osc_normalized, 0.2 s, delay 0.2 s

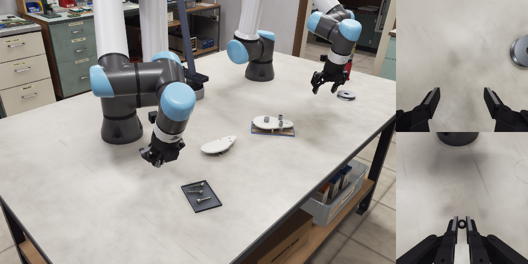R 364 -495 73, -48 13 -87, 29 96 -1, 13. L 464 302 83, -24 17 -96, 58 81 -1, 74. Camera 1019 -997 628, -61 62 -50, 71 70 0

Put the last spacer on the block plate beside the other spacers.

[0.061, 0.271, 0.013, -0.007, -0.005, -0.089, 1.00, 0.028, 0.247, -0.004, -0.051, -0.036, -0.169, -1.00]
